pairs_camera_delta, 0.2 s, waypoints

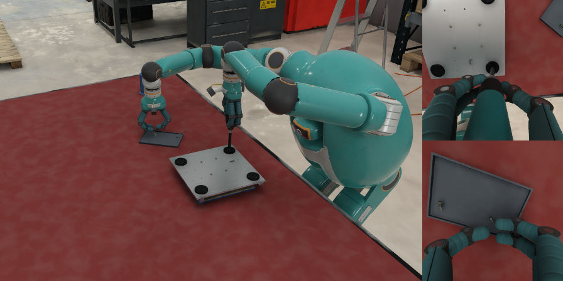R -213 -40 1783, -2 86 52, -98 8 -17, 7, tips 0 -13 129, 12 12 131, -12 12 131. L 63 -67 1567, -2 85 52, -32 -50 81, 22, tips 0 20 145, 12 -18 146, -12 -20 146. Base. Camera 913, 2 -86 -52

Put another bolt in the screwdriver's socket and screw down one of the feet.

R: thumb thumb_x=+0 thumb_y=+0 thumb_z=+0 index index_x=+0 index_y=+0 index_z=+0 middle middle_x=+0 middle_y=+1 middle_z=+0 | L: position x=+0 y=+0 z=+0 rotation rx=-0.2 ry=+0.1 rz=-0.2 grip=-15 thumb thumb_x=+0 thumb_y=-32 thumb_z=-18 index index_x=+0 index_y=+22 index_z=-9 middle middle_x=+0 middle_y=+29 middle_z=-14 | base forward=+0 left=+0 turn_left=+0.0
